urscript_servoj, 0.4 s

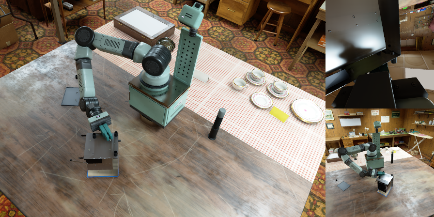R joints 75 84 51 123 44 40 24, 386 13 201, 35 94 2, -94 35 3, 6. Camera 862 542 1198, -58 -33 -75, -59 80 10
servoj([1.3143, 1.4716, 0.8912, 2.1541, 0.7642, 0.6937, 0.4196])
rq_move(239)

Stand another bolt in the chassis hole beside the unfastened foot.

servoj([1.3125, 1.4766, 0.8870, 2.1499, 0.7616, 0.6949, 0.4169])
rq_move(255)
